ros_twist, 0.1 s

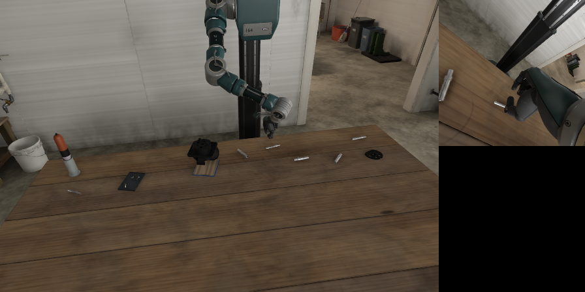R 361 48 62, 0 0 -100, -99 -17 0, 8, tips 17 31 107, 18 63 107, 6 43 74, -10 40 66, -21 39 59. Base. Camera 1469 -142 761, -83 -4 -56, 0 100 -6

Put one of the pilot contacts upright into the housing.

twist: {linear: {x: 0.000, y: 0.000, z: 0.000}, angular: {x: 0.00, y: 0.00, z: 0.00}}
gripper: {position: 0.008}
thumb: {thumb_x: 0.000, thumb_y: 0.000, thumb_z: 0.000}
index: {index_x: 0.000, index_y: 0.000, index_z: 0.000}
middle: {middle_x: 0.000, middle_y: 0.000, middle_z: 0.000}
ring: {ring_x: 0.000, ring_y: 0.000, ring_z: 0.000}
little: {little_x: 0.000, little_y: 0.000, little_z: 0.000}
cmd_vel: {linear: {x: 0.005, y: -0.011}, angular: {z: 0.34}}
